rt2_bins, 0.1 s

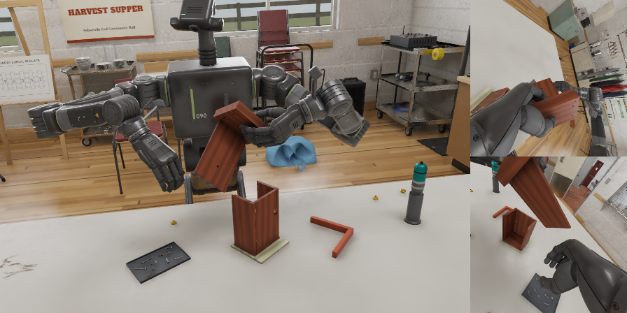R 448 -143 218, -12 13 -98, 76 65 -1, 26, tips 15 26 125, 21 68 125, 4 67 125, -12 68 121, -27 70 109. L 445 66 358, -56 -82 -6, -72 46 52, 18, tips 15 -33 123, 21 -66 125, 4 -66 124, -13 -66 122, -28 -66 109. Base. Camera 1331 -71 654, -91 10 -40, 13 99 -5

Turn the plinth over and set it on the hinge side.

0 128 128 128 128 128 128 185 128 128 128 128 128 128 128 128 128 128 128 128 128 128 128 129 130 130 136 145 133 246 128 128 128 128 128 128 128 128 128 128 128 128 128 128 128 128 128 128
